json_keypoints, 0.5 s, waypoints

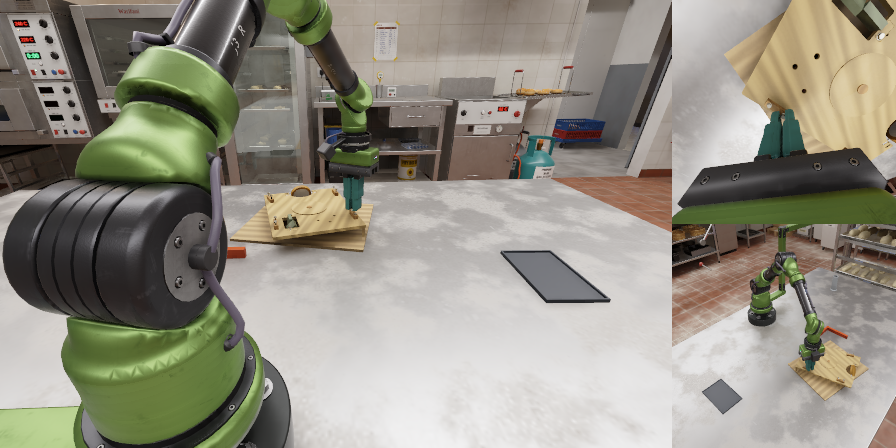R 471 -179 60, 0 0 -100, 51 86 0, 6. Camera -174 -122 314, 90 -2 -43, -3 -100 -1
{"arm": {"points": [471.1, -178.5, 179.5, 464.8, -190.5, 59.6, 478.2, -167.7, 59.5]}}

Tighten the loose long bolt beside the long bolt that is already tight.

{"arm": {"points": [467.3, -182.7, 179.5, 454.1, -186.7, 59.5, 480.6, -179.2, 59.5]}}
